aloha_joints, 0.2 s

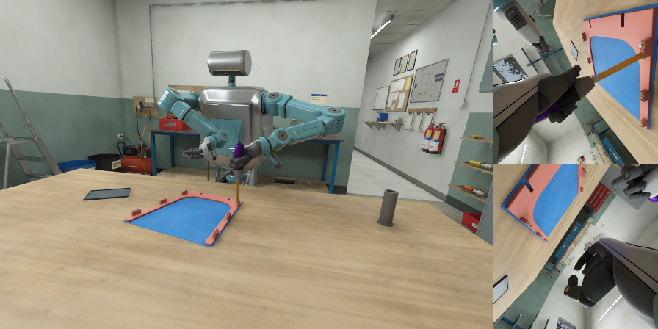R joints 102 -11 -127 109 22 -115 53, 483 -14 158, 69 -69 -19, 71 71 0, 5, tips 17 32 106, 18 62 108, 6 43 74. L joints 60 75 -72 117 41 -7 -47, 559 256 161, 93 0 -37, 2 100 5, 0, tips 66 -95 79, 21 -30 76, 5 -27 62. Torso joints 248. Base. Camera 1191 588 353, -89 -39 -24, -41 91 4
[1.054, 1.301, -1.252, 2.045, 0.716, -0.115, -0.826, 0.00, 0.066, -0.095, 0.079, 0.021, -0.030, 0.076, 0.005, -0.027, 0.062, 1.779, -0.201, -2.212, 1.894, 0.384, -2.015, 0.930, 0.05, 0.017, 0.032, 0.106, 0.018, 0.062, 0.108, 0.006, 0.043, 0.074, 0.248, 0.000, 0.000, 0.000]

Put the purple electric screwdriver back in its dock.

[1.047, 1.304, -1.247, 2.045, 0.712, -0.111, -0.824, 0.00, 0.064, -0.095, 0.080, 0.022, -0.030, 0.067, 0.005, -0.033, 0.058, 1.780, -0.201, -2.212, 1.894, 0.385, -2.015, 0.929, 0.06, 0.017, 0.032, 0.106, 0.018, 0.062, 0.108, 0.006, 0.044, 0.074, 0.248, 0.000, 0.000, 0.000]
